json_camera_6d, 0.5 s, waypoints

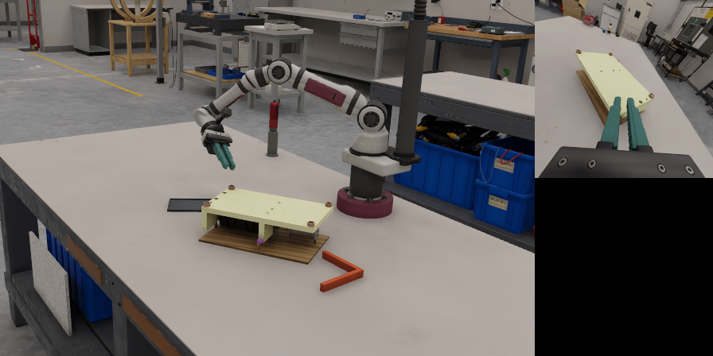R -111 -37 1784, 34 64 -69, -83 -14 -53, 11. Camera 699, 4 -95 -32
{"arm": {"position": [-0.111, -0.037, 1.784], "rotation": [0.434, -0.759, -0.485, -0.834, -0.135, -0.535], "gripper": 0.011}}

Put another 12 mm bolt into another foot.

{"arm": {"position": [-0.123, -0.036, 1.809], "rotation": [0.735, -0.626, -0.260, -0.408, -0.101, -0.907], "gripper": 0.011}}
